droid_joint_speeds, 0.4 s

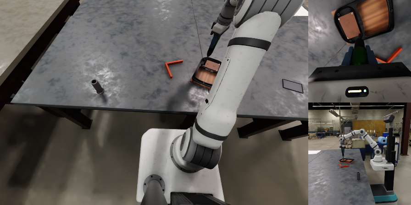R joints 16 33 81 -1 66 -65, 642 -168 191, 0 -1 -100, -75 66 0, 31. Torso joints 405. Base. Camera -11 153 658, 48 2 -88, 4 -100 0

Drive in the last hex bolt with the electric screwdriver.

[0.00, 0.02, 0.01, 0.00, -0.03, 0.00, 1.00, 0.000, 0.000, 0.000, 0.000]
